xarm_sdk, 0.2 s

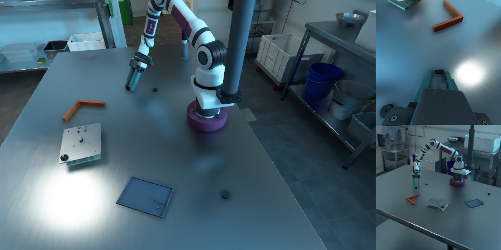R 326 -295 17, 49 36 -79, 59 -81 0, 32. Camera 218 646 588, -15 -72 -68, -98 20 0
arm.set_servo_cartesian([325.6, -295.4, 16.9, -180.0, -37.8, 36.2])
arm.set_gripper_position(342)

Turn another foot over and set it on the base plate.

arm.set_servo_cartesian([326.4, -297.6, 14.4, -180.0, -37.7, 36.2])
